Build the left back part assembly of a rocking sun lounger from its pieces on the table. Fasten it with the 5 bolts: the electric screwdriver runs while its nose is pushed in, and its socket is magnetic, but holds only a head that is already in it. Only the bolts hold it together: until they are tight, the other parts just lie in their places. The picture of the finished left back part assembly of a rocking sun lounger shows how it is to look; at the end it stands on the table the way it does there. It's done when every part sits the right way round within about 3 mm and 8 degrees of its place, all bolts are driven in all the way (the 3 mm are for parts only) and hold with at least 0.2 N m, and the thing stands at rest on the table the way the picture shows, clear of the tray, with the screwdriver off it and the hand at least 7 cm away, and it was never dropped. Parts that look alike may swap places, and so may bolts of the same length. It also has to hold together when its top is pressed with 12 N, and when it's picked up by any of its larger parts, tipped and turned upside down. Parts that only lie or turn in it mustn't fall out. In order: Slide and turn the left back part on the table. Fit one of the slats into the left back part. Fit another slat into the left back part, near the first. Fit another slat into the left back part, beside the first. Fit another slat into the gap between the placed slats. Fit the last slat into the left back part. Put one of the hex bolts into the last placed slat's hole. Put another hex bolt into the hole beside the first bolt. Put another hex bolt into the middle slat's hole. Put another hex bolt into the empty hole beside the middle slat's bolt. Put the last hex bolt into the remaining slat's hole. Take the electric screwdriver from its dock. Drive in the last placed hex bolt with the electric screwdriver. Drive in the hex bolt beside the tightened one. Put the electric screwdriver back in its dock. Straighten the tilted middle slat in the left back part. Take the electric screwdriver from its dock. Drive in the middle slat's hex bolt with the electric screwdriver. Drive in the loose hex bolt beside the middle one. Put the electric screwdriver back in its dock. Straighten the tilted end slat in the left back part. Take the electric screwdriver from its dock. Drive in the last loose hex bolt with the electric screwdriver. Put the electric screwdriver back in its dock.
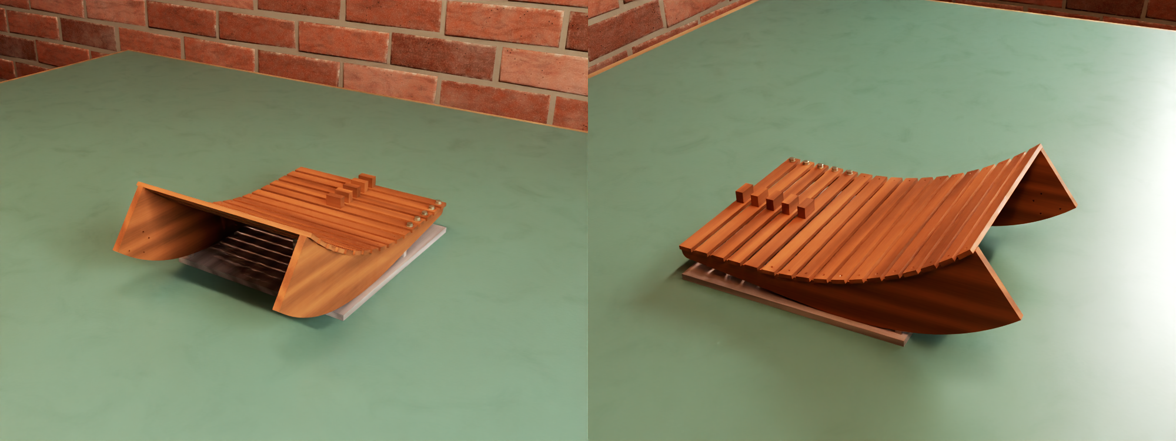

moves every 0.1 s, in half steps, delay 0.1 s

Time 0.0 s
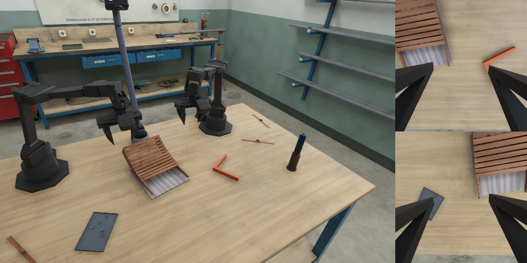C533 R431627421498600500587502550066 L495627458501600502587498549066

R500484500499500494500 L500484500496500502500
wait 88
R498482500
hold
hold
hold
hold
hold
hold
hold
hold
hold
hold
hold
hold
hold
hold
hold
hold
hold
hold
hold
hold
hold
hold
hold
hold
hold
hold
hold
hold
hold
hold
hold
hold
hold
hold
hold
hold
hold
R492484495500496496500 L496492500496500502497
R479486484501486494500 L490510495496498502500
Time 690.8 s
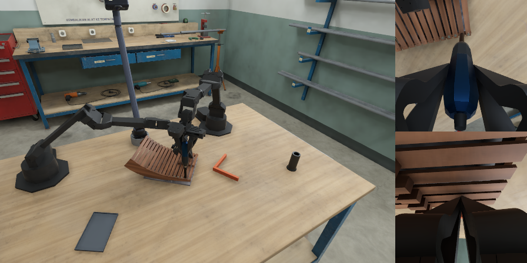C533 R497679462555583491522496597000 L490643428498599483594496465028

hold
hold
L502500502500500500500
L505492506498500502500
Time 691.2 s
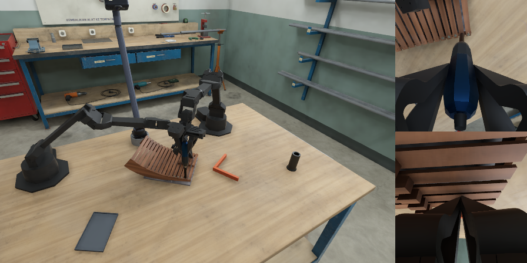C533 R497679462555583491522496597000 L490644428498599483594496465028

L509488509498500504500
L511486509
L511490509498500504500
L511492509
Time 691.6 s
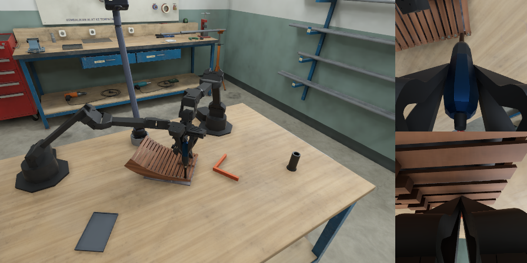C533 R497679462555583491522496597000 L490643428497598482594497465028

L509496509500500502500
L509500507502500500500
L507508507
L507512507504500498500
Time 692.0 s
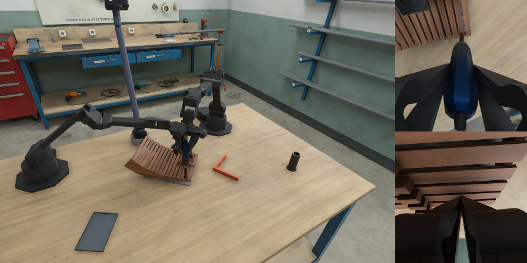C533 R497679462555583491522496597000 L490644428496598482594497465028

L508518505506500499500
L508520505
L508524505508500497500
hold
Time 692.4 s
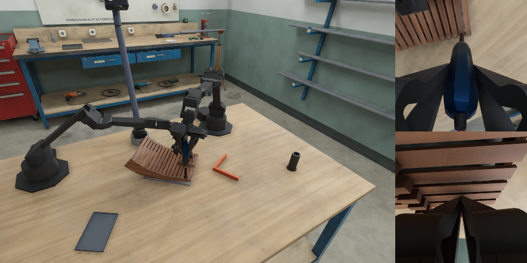C533 R497679462555583491522496597000 L490644428496598482594498465028

L508526505
hold
L507528507
hold
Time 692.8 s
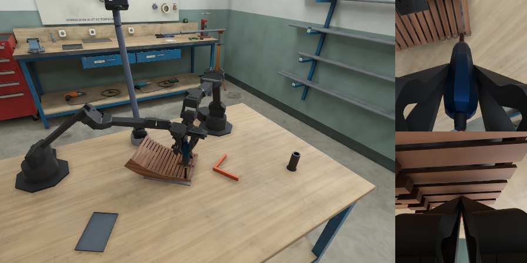C533 R497679462555583491522496597000 L490644428496598482594498465028

L507528507
L507530507
hold
L507530507
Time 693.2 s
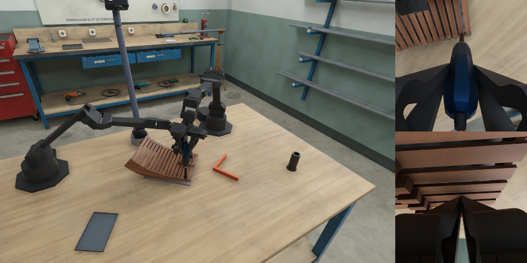C533 R497679462555583491522496597000 L490645428496598482594498465028

hold
L507530507
hold
hold
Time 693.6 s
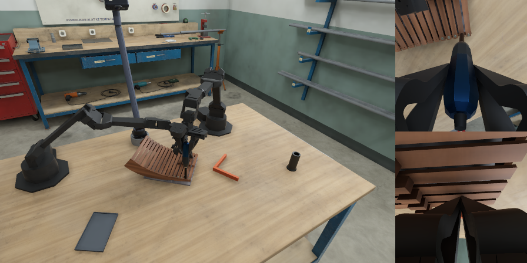C533 R497679462555583491522496597000 L490645428496598482594498465028

hold
hold
hold
hold
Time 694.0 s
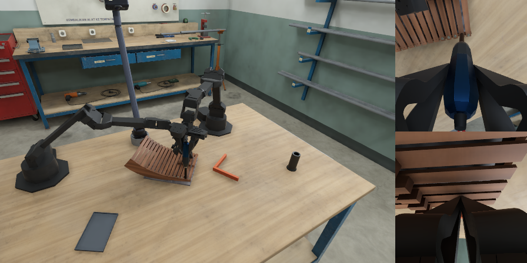C533 R497679462555583491522496597000 L490645428496598482594498465028

hold
hold
hold
hold
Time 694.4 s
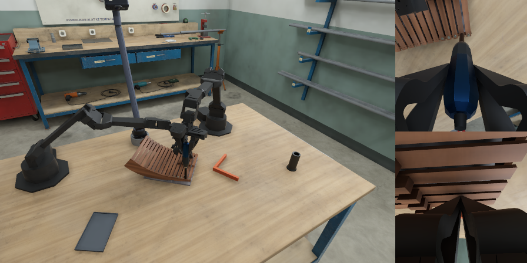C533 R497679462555583491522496597000 L491645428496598482594498465028

hold
hold
hold
hold
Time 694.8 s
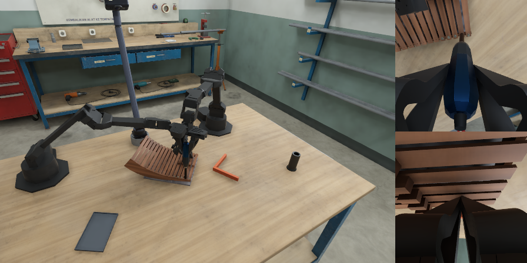C533 R497679462555583491522496597000 L491645428496598482594498465028

hold
hold
hold
hold
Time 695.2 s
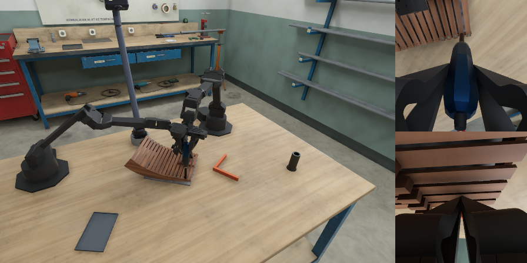C533 R497679462555583491522496597000 L491645428496598482594498465028

hold
hold
hold
hold
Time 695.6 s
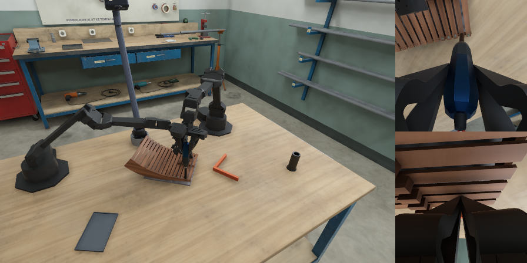C533 R497679462555583491522496597000 L491645428496598482594498465028

hold
hold
hold
hold
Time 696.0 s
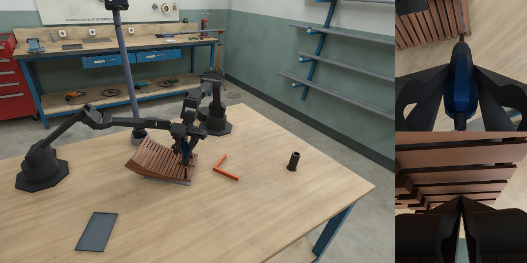C533 R497679462555583491522496597000 L491645428496598482594498465028

hold
hold
hold
hold
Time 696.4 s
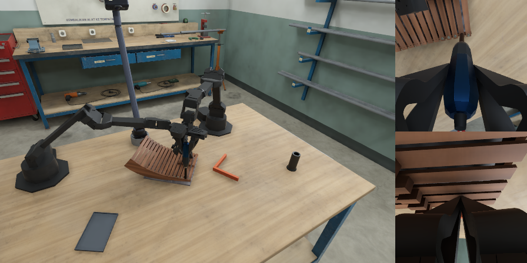C533 R497679462555583491522496597000 L491645428496598482594498465028

hold
hold
hold
hold
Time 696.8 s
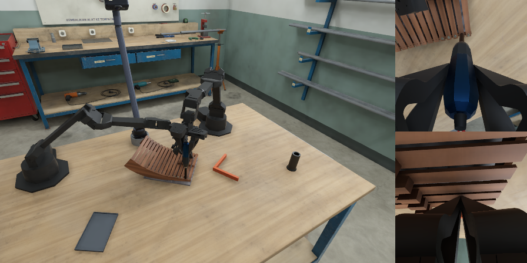C533 R497679462555583491522496597000 L491645428496598482594498465028

hold
hold
hold
hold
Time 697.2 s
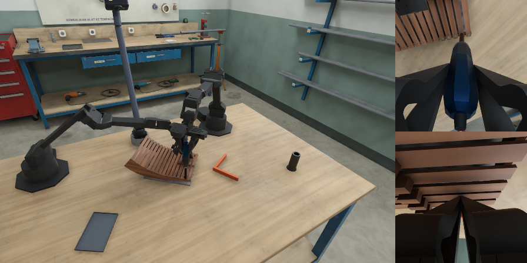C533 R497679462555583491522496597000 L491645428496598482594498465028

hold
hold
hold
hold
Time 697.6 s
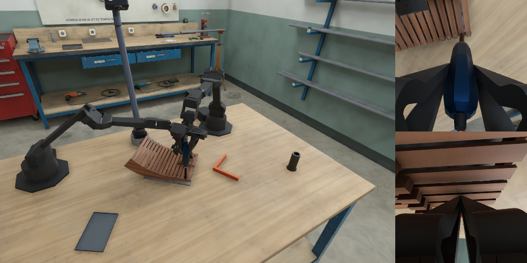C533 R497679462555583491522496597000 L491645428496598482594498465028

hold
hold
hold
R496502500
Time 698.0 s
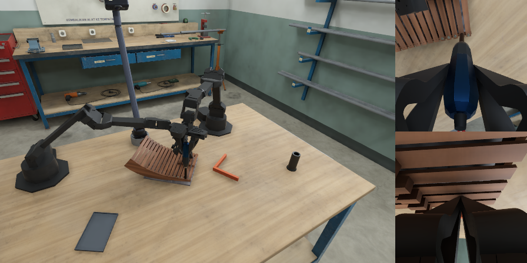C533 R497679462555583491522496597000 L491645428496598482594498465028

R490516503500500504500
R486526505499500508500 L506514504506500497500
R482536504499500510500 L506484501498500500500
R480540504499500512500 L506460497492500503500
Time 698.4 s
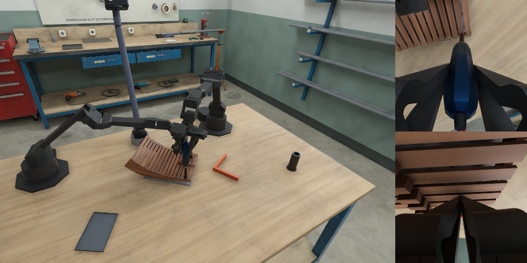C533 R497679462555583491522496598000 L491645428496598482594498465028

L506444497490500505500
L507442493
L507450491492498503500
R480542504 L505452490494498501500
